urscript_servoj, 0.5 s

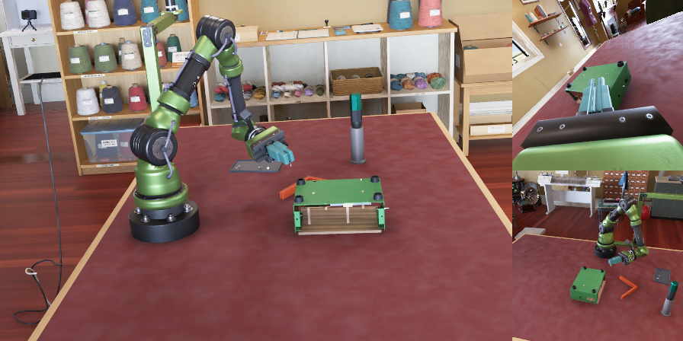R joints -41 38 16 126 -114 122 -39, 305 88 138, 56 -82 -11, -81 -51 -27, 5. Camera 380 -1506 680, -9 94 -34, 99 7 -8
servoj([-0.7166, 0.6568, 0.2747, 2.2072, -1.9897, 2.1352, -0.6821])
rq_move(242)

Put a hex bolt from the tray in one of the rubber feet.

servoj([-0.7723, 0.7651, 0.0962, 2.3551, -2.2591, 2.1572, -0.7651])
rq_move(255)
